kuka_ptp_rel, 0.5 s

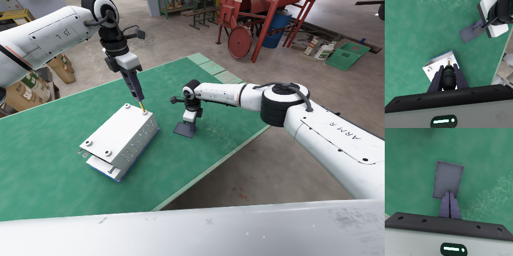R joints 77 0 -105 47 -90 70 -20, 550 -27 15, 0 0 -100, 93 -36 0, 2. L joints 90 29 -81 69 -93 98 -3, 570 197 242, 0 -1 -100, -68 -73 1, 30. Torso joints 389. Base. Camera 142 -4 589, 58 -3 -81, -5 -100 0

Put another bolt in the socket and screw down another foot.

R: PTP_REL {A1 0.01, A2 0.02, A3 0.00, A4 0.05, A5 -0.01, A6 0.00, A7 0.03}
R: GRIP(0.0)
L: PTP_REL {A1 -0.05, A2 0.14, A3 0.01, A4 0.28, A5 0.00, A6 -0.03, A7 0.14}
L: GRIP(0.0)
